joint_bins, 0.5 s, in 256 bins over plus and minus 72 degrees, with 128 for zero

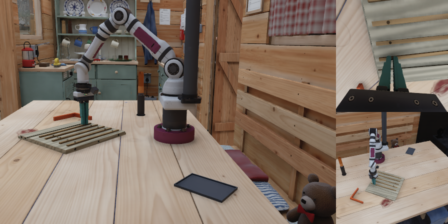R joints 22 43 101 -10 41 20, 386 -155 794, 0 0 -100, 79 61 0, 5. Camera 188 1221 1149, -13 -97 -22, -99 12 2

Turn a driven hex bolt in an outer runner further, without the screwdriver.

128 128 128 128 127 126 0
